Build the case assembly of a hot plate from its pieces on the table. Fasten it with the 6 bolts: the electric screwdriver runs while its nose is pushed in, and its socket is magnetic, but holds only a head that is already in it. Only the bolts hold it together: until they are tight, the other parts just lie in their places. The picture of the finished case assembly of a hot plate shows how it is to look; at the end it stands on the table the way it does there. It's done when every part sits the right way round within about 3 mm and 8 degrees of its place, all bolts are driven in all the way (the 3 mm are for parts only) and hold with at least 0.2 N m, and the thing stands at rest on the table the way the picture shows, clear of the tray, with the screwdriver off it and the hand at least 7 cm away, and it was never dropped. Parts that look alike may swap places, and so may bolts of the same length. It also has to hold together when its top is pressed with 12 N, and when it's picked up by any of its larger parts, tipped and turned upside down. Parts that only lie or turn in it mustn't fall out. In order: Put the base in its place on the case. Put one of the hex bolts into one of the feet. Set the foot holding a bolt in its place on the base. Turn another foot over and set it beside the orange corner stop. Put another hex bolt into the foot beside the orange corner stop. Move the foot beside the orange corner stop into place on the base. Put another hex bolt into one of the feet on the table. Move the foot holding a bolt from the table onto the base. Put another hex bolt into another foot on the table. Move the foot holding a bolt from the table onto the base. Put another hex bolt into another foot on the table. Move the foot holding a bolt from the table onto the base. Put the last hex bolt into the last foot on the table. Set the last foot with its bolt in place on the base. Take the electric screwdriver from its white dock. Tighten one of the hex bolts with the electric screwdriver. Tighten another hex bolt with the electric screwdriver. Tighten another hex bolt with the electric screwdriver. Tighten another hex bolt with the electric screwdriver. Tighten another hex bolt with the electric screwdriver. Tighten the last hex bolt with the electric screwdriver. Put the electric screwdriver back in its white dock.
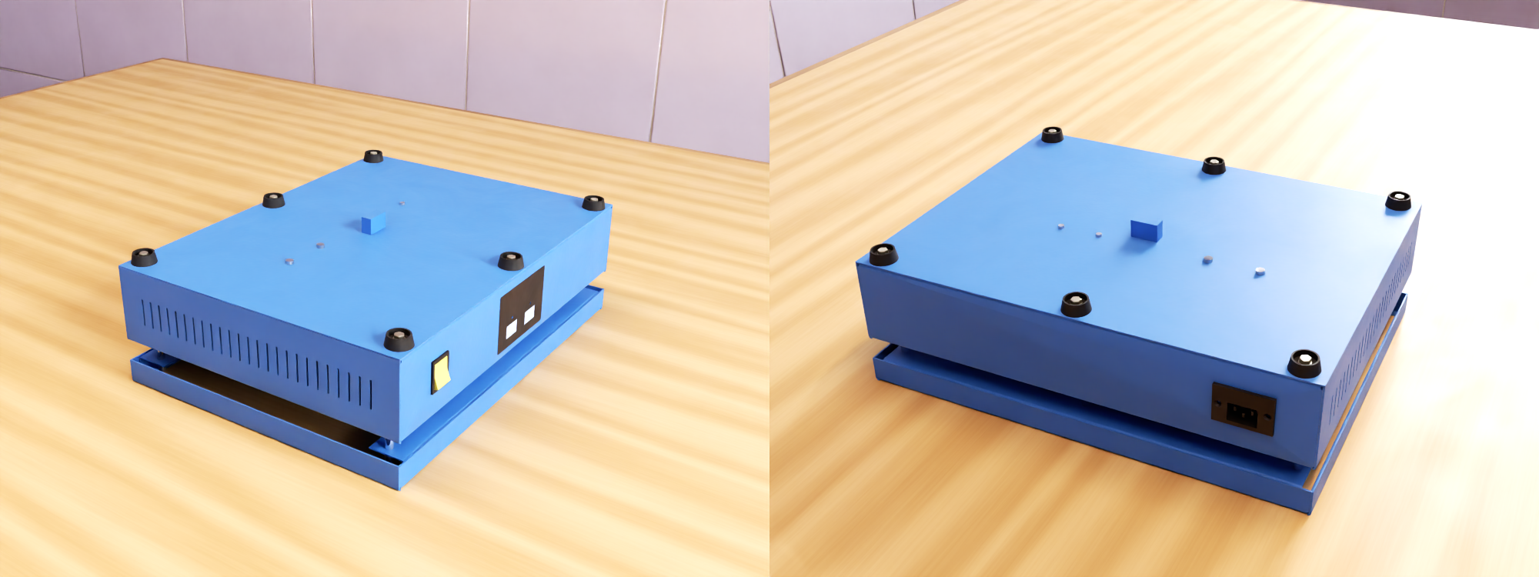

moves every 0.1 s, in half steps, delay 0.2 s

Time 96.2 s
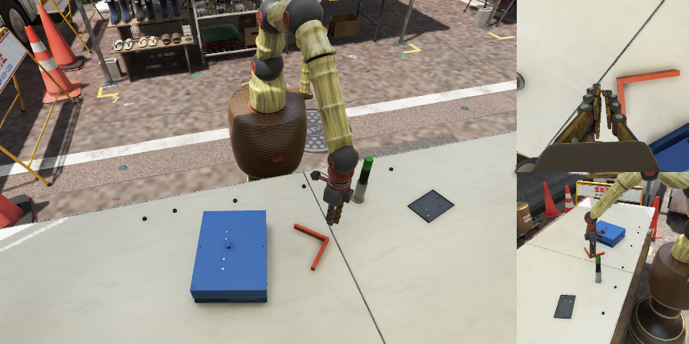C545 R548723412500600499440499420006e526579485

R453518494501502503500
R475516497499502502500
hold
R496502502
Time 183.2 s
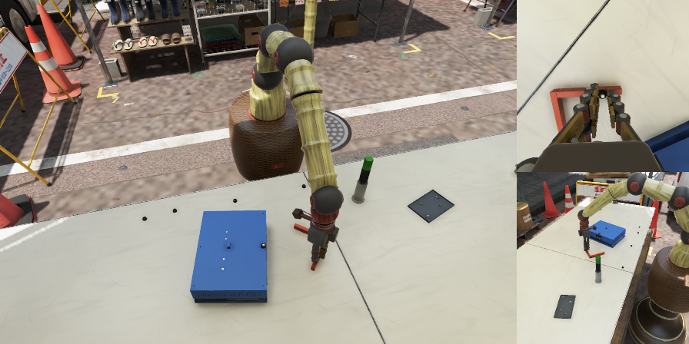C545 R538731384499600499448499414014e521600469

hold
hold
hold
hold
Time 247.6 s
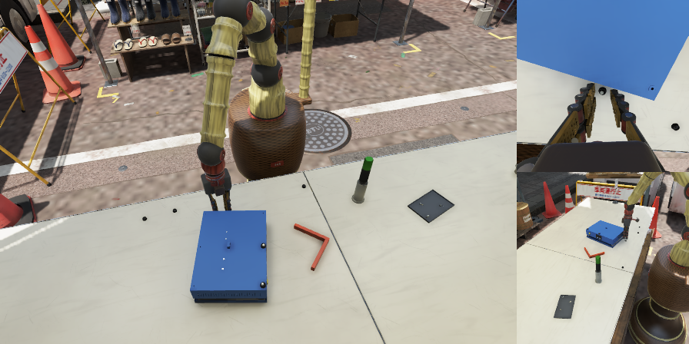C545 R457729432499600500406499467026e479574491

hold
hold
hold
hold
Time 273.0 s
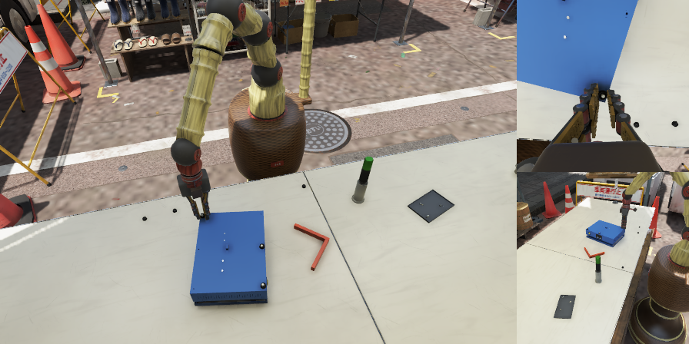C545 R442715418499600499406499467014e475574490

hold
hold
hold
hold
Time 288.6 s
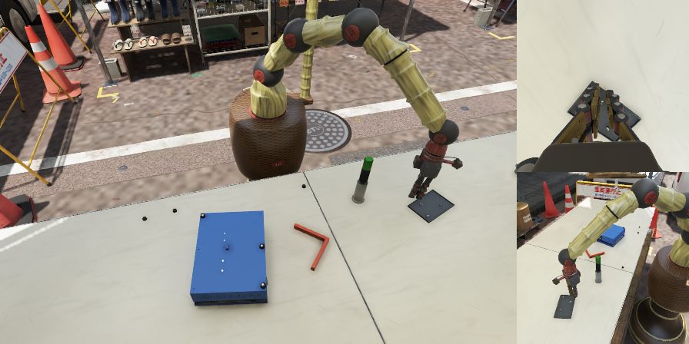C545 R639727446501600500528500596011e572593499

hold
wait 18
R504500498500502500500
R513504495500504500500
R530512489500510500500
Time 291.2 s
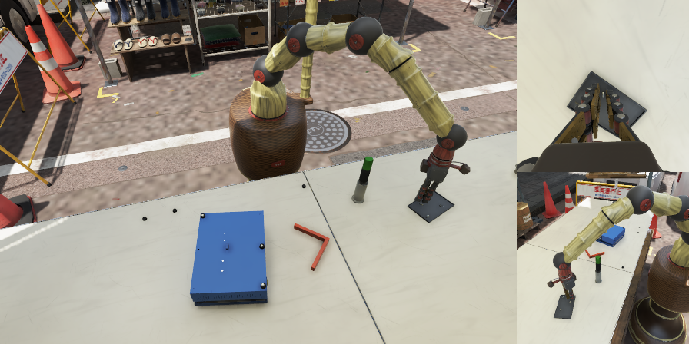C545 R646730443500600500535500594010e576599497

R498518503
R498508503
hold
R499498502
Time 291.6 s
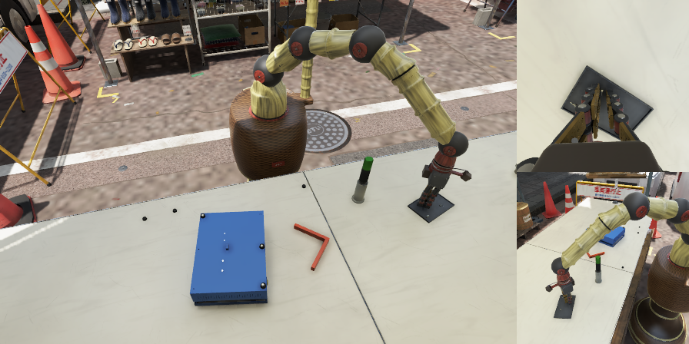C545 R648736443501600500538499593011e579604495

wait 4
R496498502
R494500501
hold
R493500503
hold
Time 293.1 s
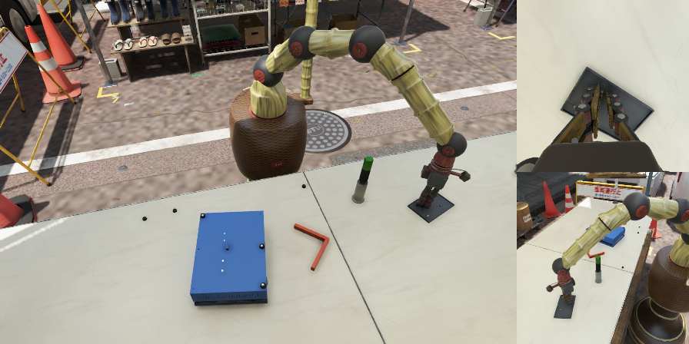C545 R648736443501600500537499593010e579604495

hold
hold
R496500502500500500495
hold
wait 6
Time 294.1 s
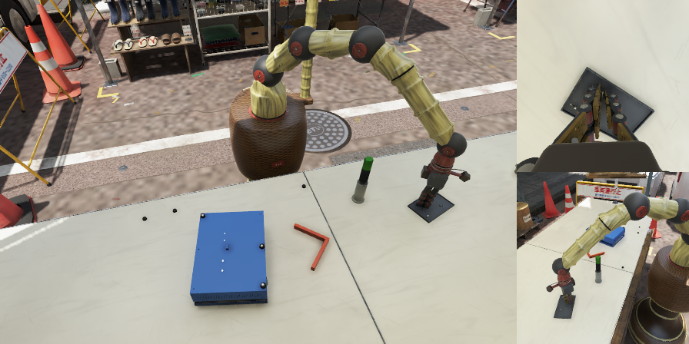C545 R648736443501600500537499593006e579605495

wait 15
R496496502
R497488501
R497476501500498500500
R488462496500490500500
R472452495500478500500
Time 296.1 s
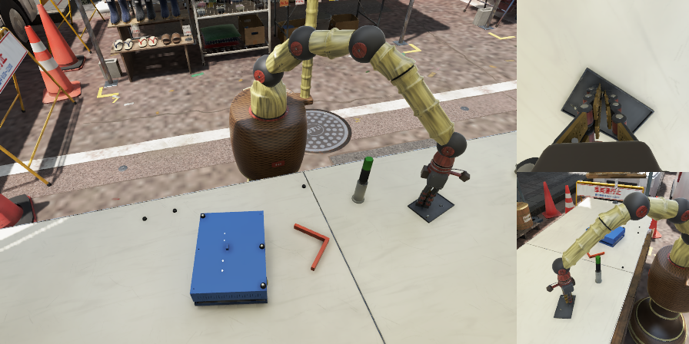C545 R647736443501600500537499593006e579604495

R449454489500460500500
R433462485500444500500
R422468480500434500500
R420468479500430500500
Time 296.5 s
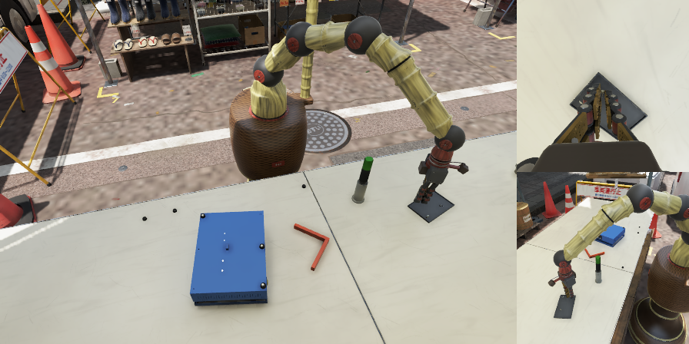C545 R641728441501600500518500598006e575598496

R419468480500430500500
R419470483501432503500
R418468482499432502500
R416468481499432502500
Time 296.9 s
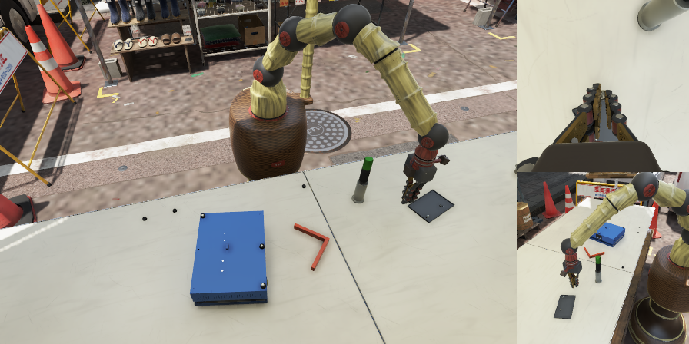C545 R624723437501600501471500596006e565589495

R413470481500432500500
R416474481502430501500
R415478478501430503500
R414482477501432503500
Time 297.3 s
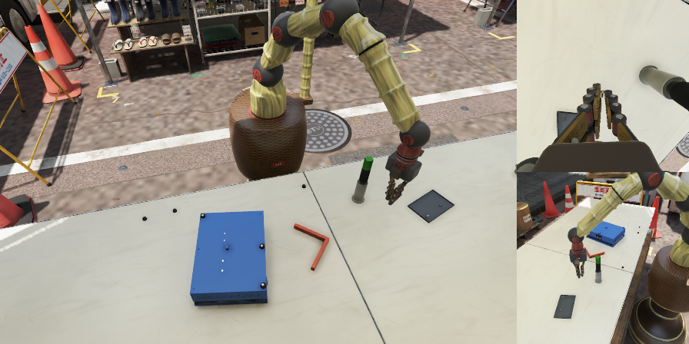C545 R605717433501600500426500567006e552580495

R414488480499432502500
R414492480500432500500
R415498478500430500500
R412500476499430502500
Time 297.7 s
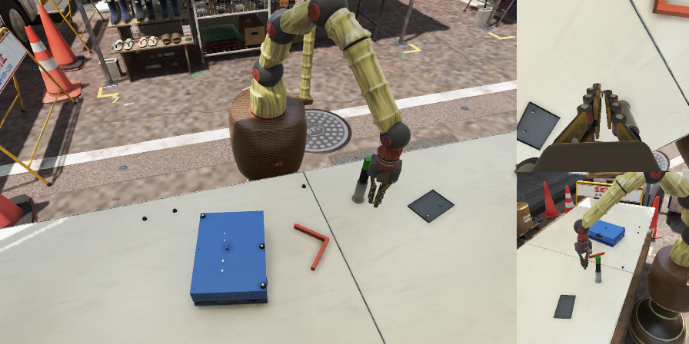C545 R590715429500600500405500531006e546577495

R412506476499432502500
R412510476499432502500
R413514474499432502500
R412516476499430502500
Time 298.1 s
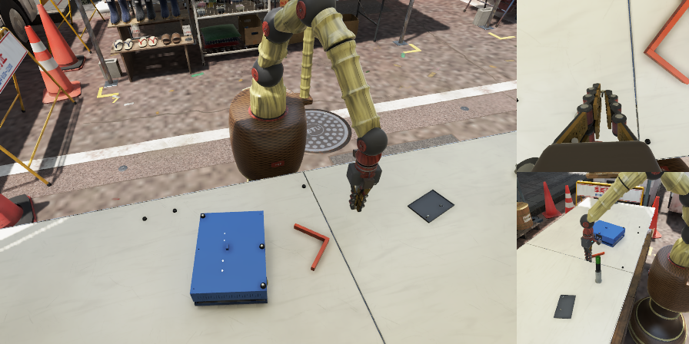C545 R572716423500600500401500484006e537575493

R412516476499432502500
R415516475499432502500
R413518474499434502500
R413520474502436501500
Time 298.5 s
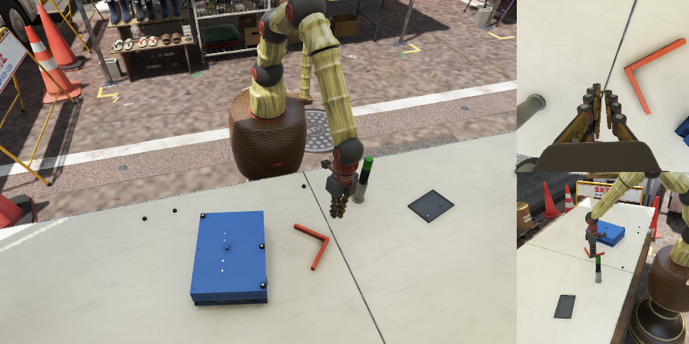C545 R555720418500600499420499440006e530575489

R427520479500442500500e472514466
R450516485499452502500
R471516492499468502500
R486516500499484502500
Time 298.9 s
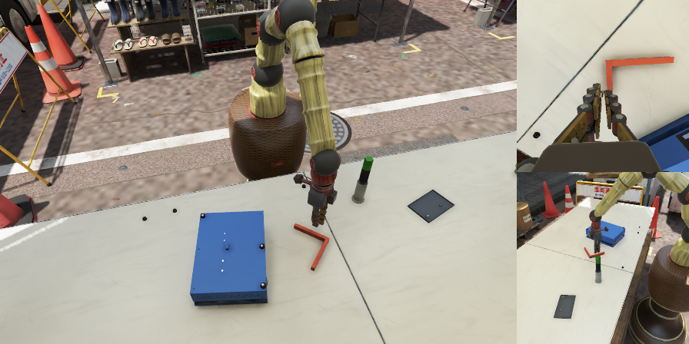C545 R539724412500600499455499411006e522578483

R494508501
hold
hold
hold
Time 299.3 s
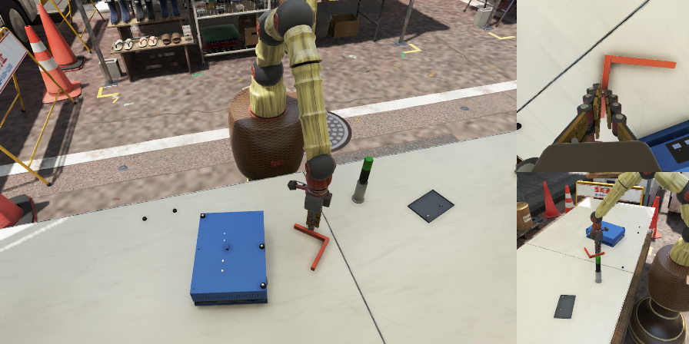C545 R537727412499600499461499408006e521579481

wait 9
R498502499
R499510497
R501518498
R500520500
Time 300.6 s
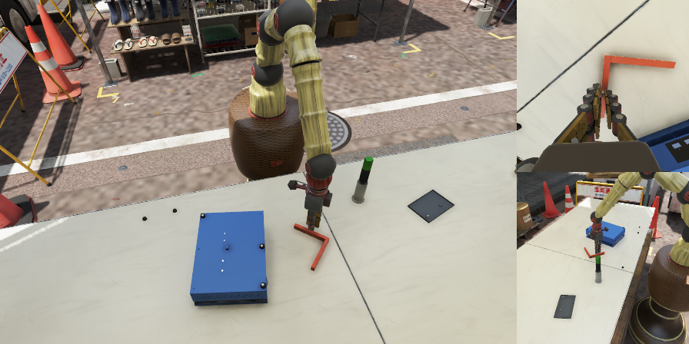C545 R537727411499600499461498408006e521580481

R499518502
R499512502
hold
hold
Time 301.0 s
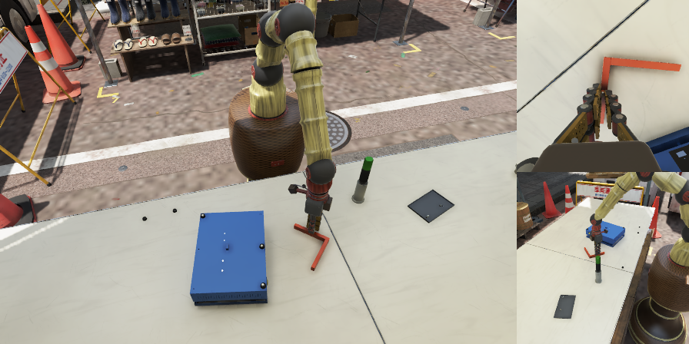C545 R538732411499600499461499408006e522582479

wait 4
R496498502500498500505
hold
hold
R499500502
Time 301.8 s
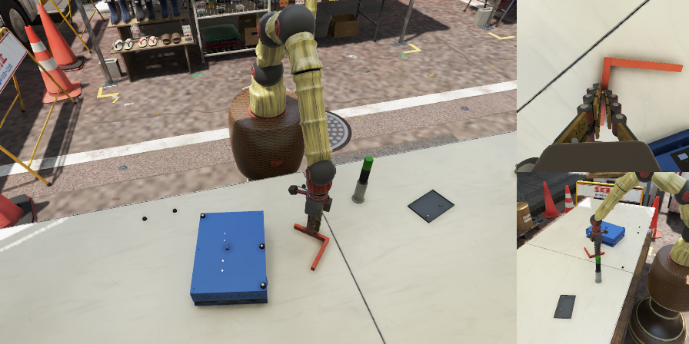C545 R538732411499600499462498408006e522582479

R499500502
hold
hold
hold
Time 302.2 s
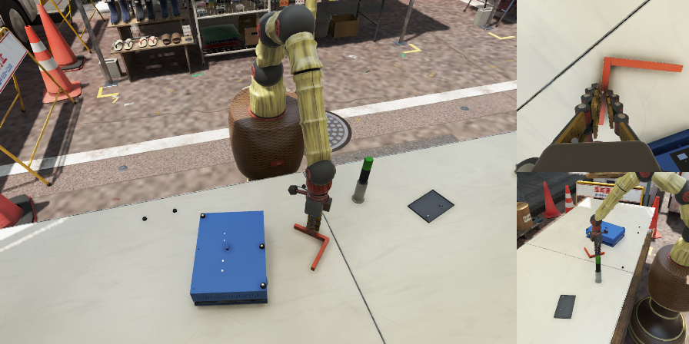C545 R538732411499600499462498408011e522582479

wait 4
R499496502
R499486502
R500482500502502504500
R501482498505502513500
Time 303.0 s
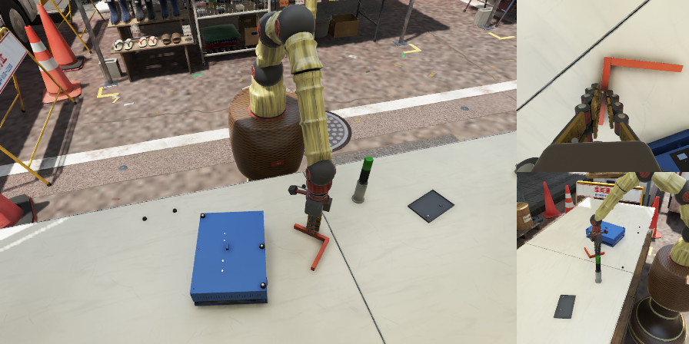C545 R538732411499600499462499408011e522582479

R503490499510504524500
R504494498515504535500
R506496499519506542500
R505496496519506547500
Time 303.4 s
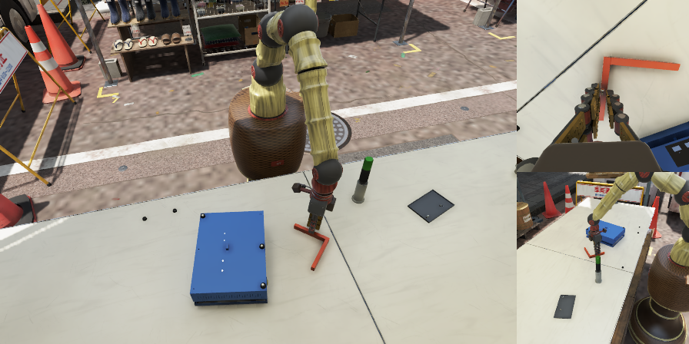C545 R538730411491600503461499408011e525583478

R504498498520506548500
R504498498521506546500
R504498498521508546500
R504500498521506546500
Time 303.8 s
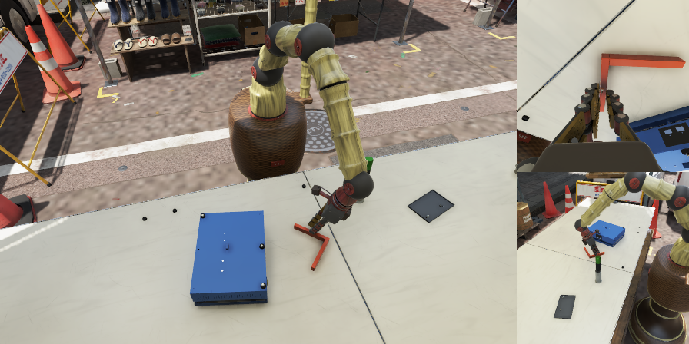C545 R539729410462591517457499410011e537595471

R503502499523506548500
R504504501524506546500
R503504499524506543500
R500502500522506539500
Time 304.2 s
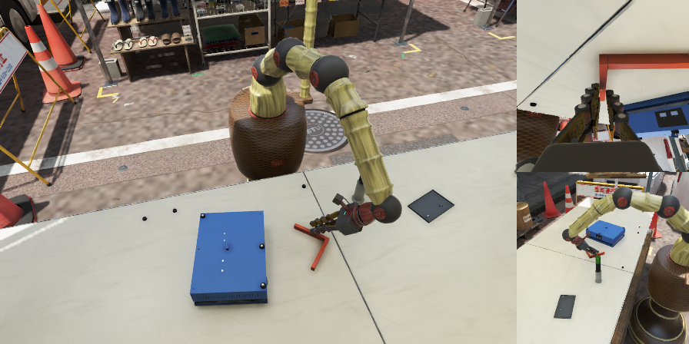C545 R541729409438571532453499412011e548615463

R499502502519504532500
R498504503513502524500
R498506503507502515500
R495508504
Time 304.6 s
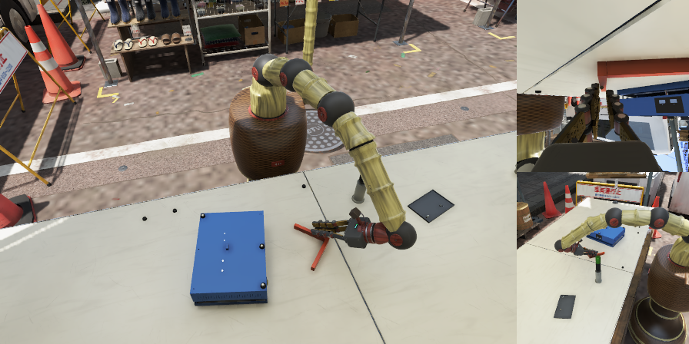C545 R542730409424547544450500414011e554640457

R494508505502500501500
R495504504
hold
hold
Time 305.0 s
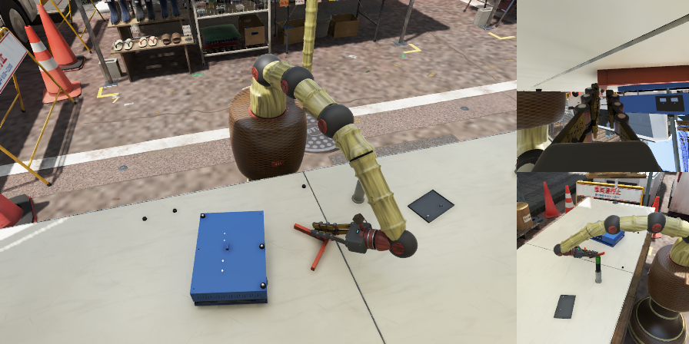C545 R541732409421541546449499414011e555648457

hold
hold
hold
hold
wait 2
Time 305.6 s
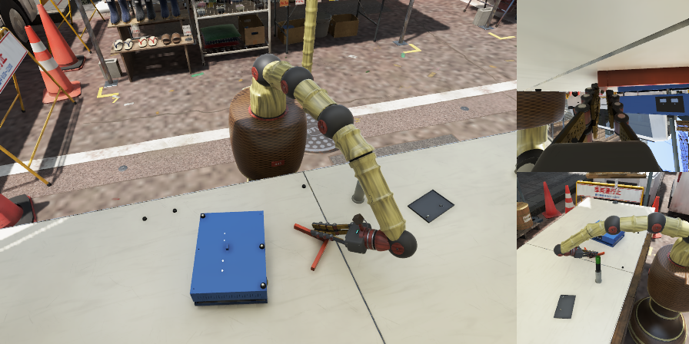C545 R541732409421540546449499414011e555649457

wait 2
R498496503
R498492503
R497492505
R497494505
R498500503
hold
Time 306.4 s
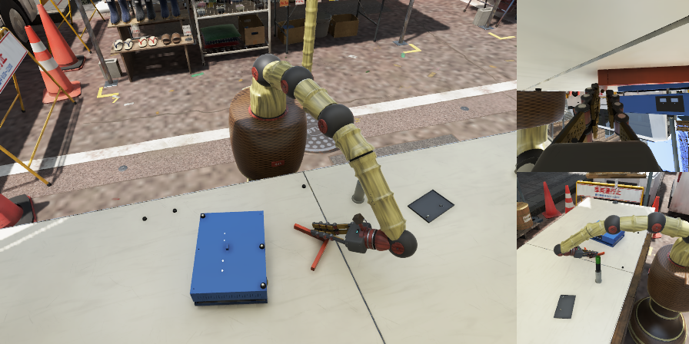C545 R541732409421541546449500414011e555648457

R497500501
R496498502
hold
hold
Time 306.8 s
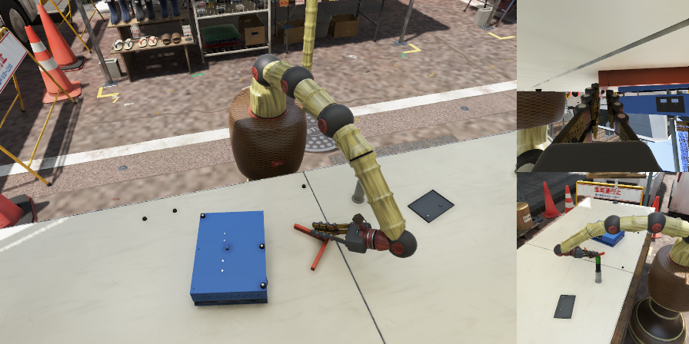C545 R541732409421541546449499414011e555649457

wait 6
R498496503
R498494503
R496492502
R496492502
R498496503
R498500503
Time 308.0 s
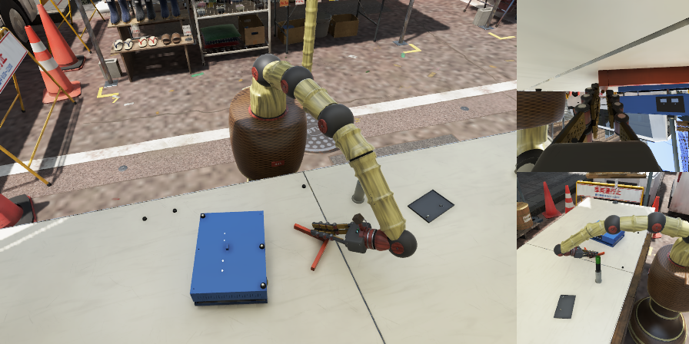C545 R541732409421541546449500414011e555648457

hold
hold
R498498503
hold
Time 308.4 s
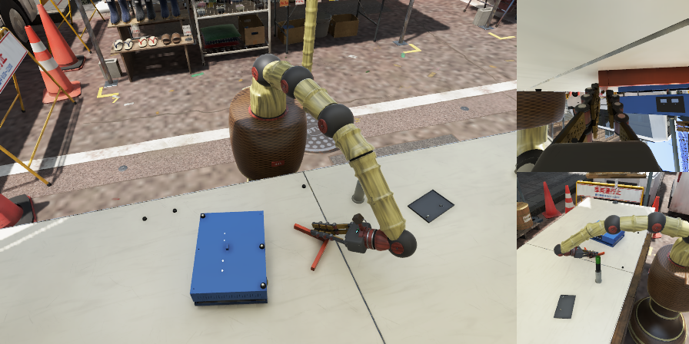C545 R541732409421541546449499414011e555648457

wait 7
R498498503500500500495
hold
hold
hold
hold
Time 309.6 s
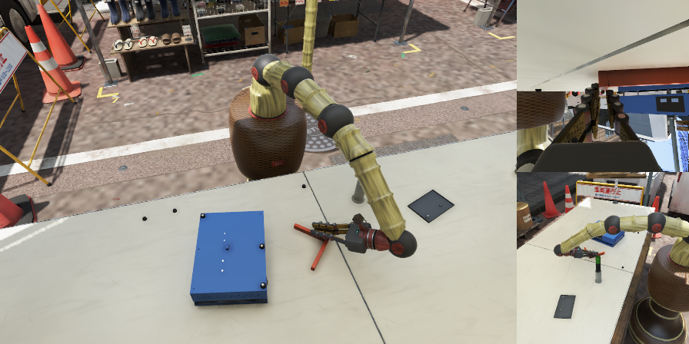C545 R541732409421540546449499414011e555649457

hold
hold
hold
hold
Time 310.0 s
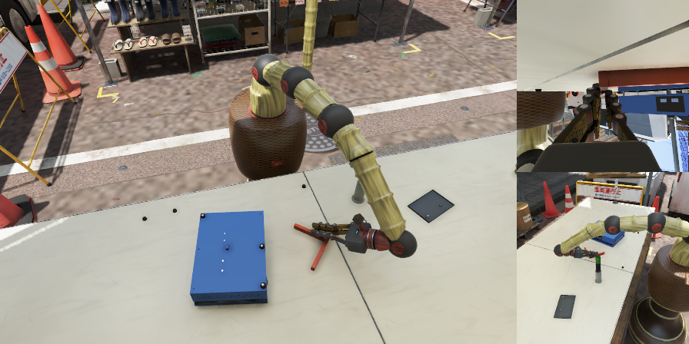C545 R541732409421540546449499414006e555649457

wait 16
R496490502
R496480502
R487464508499500497500
R474450516496500495500
R448456530494500491500
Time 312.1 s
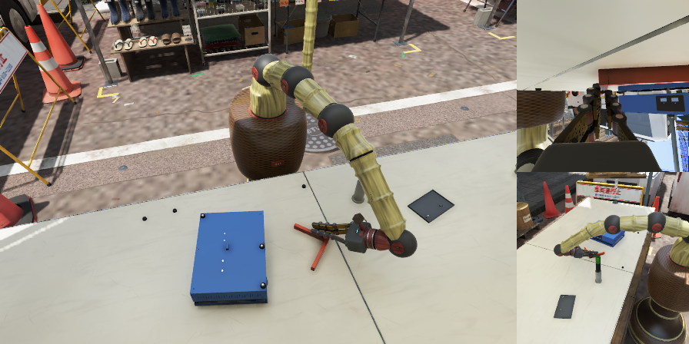C545 R541730409421540546449499414006e555645457

R423474544492500487500
R406488555491500484500
R402490554491502482500
R401490556491502482500
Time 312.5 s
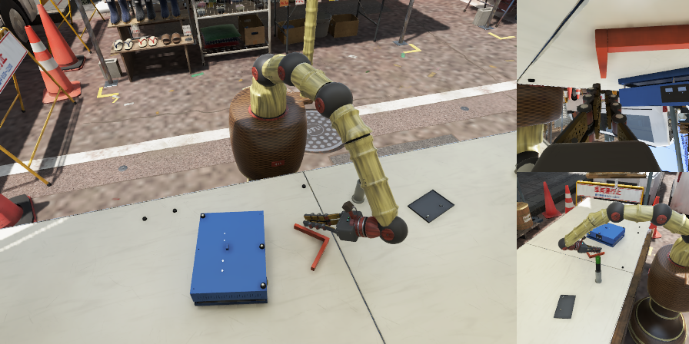C545 R532724415423546544450499414006e550627459

R399492554490502483500
R399490554490500483500
R399490554490500483500
R399490552490500483500
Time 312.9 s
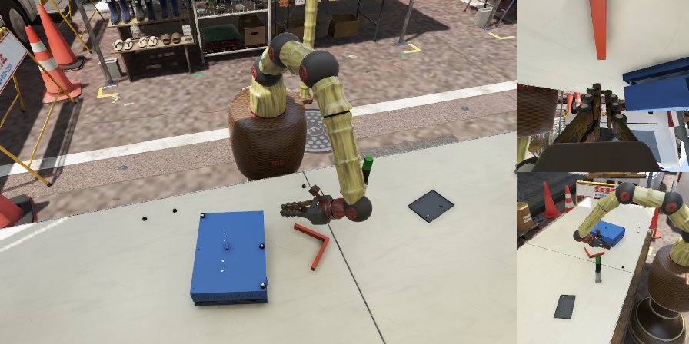C545 R513724426429557541449499414006e537606464

R397494548490500483500
R396496542491500482500
R393498535491500482500
R394500524490500483500
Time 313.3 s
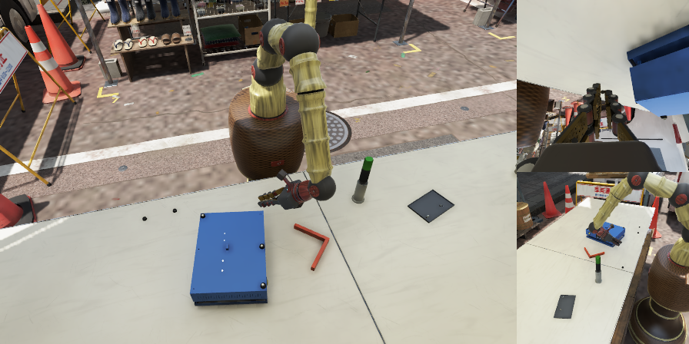C545 R493723436437568536449499414006e523590472

R392502513490500483500
R392504505490500483500
R390506502490500483500
R389508499489500485500
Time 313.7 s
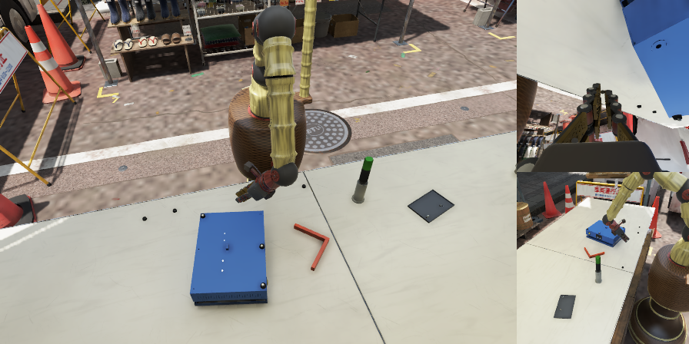C545 R471724442446578531449499414006e507582478

R389510496489500485500
R390510494489500485500
R391508493491498484500
R390508494490498486500
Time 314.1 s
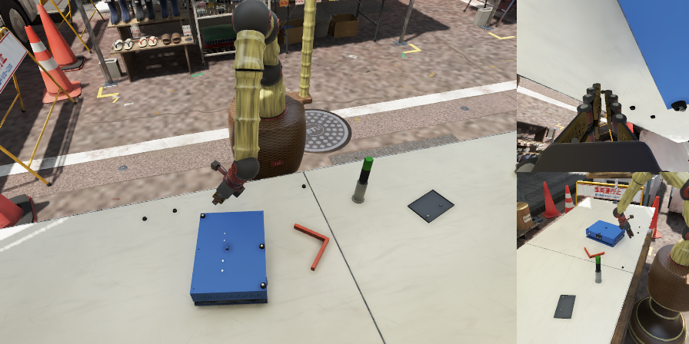C545 R449726441456586526449499414006e491579482

R388510493490500486500
R400512497491500489500
R416512495492500490500
R442512496493498493500
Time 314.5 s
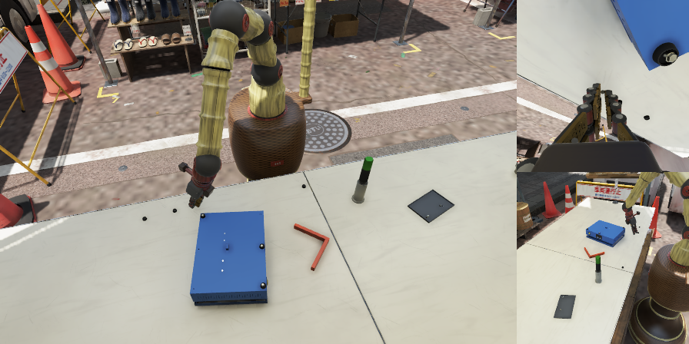C545 R424729440467592520449500414006e471581485

R467512499495500494500
R488506499
R497500501
R500496500499498502500
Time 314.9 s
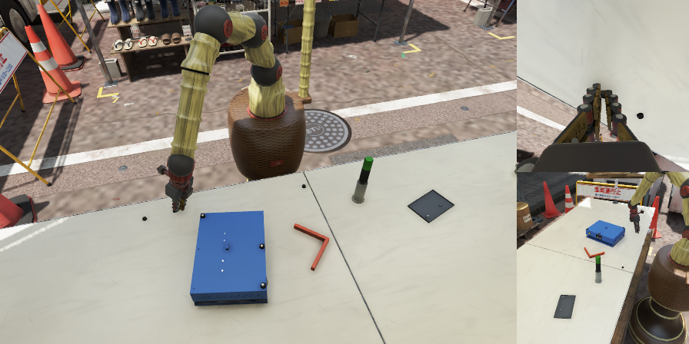C545 R413732440473595516449500414006e464583485

hold
hold
hold
hold
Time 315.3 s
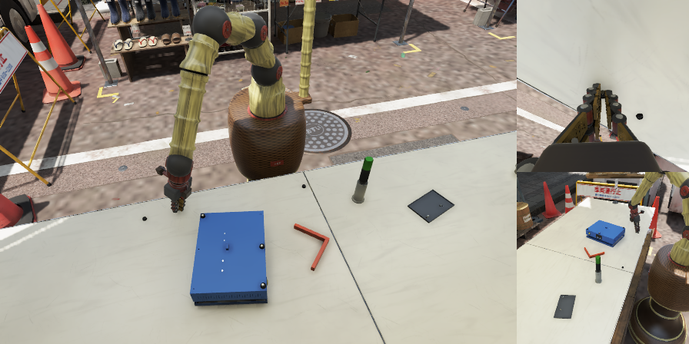C545 R413732439472595515449499414006e464583485

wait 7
R499496504
R494496508
R488496511
R482500512
R482504512
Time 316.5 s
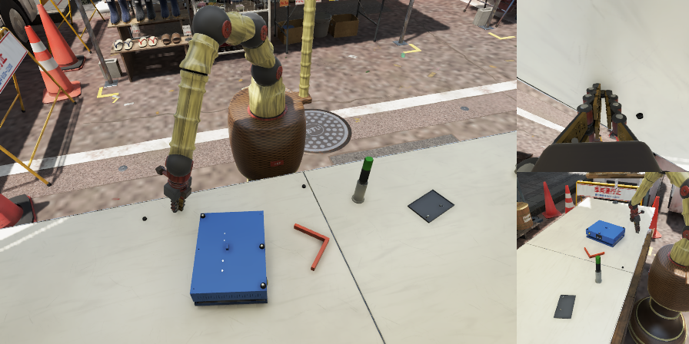C545 R412732440472595515449499414006e463583486

R489506509
R497504505
hold
R503498502
